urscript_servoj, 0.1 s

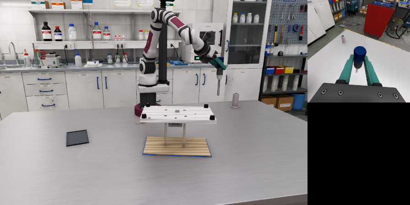R joints -20 20 99 31 91 37, 288 320 318, -32 76 -57, 92 39 0, 30. Camera 1274 -168 449, -95 15 -28, 16 99 -1
servoj([-0.3540, 0.3413, 1.7260, 0.5424, 1.5848, 0.6538])
rq_move(160)

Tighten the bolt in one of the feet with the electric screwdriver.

servoj([-0.2404, 0.3651, 1.6748, 0.5095, 1.6295, 0.6463])
rq_move(255)
